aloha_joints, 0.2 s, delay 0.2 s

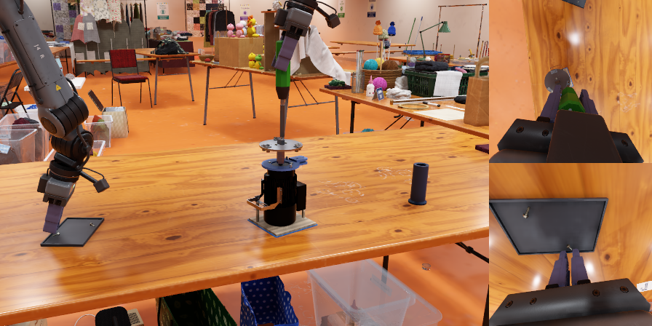R joints 27 45 -118 75 -25 -36 -123, 81 -412 789, -15 -29 -94, 90 -44 0, 11. L joints 71 42 -100 124 -63 -11 47, 285 87 1140, -16 -30 -94, -87 49 0, 37. Torso joints 719. Base. Camera 1160 -602 1236, -79 53 -29, 56 83 -1
[1.241, 0.730, -1.747, 2.167, -1.097, -0.197, 0.819, 0.39, 0.473, 0.781, -2.051, 1.309, -0.438, -0.626, -2.139, 0.11, 0.719, 0.000, 0.000, 0.000]

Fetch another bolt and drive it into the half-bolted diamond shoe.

[1.242, 0.729, -1.766, 2.159, -1.076, -0.202, 0.807, 0.00, 0.471, 0.778, -2.051, 1.303, -0.436, -0.623, -2.139, 0.11, 0.720, 0.000, 0.000, 0.000]
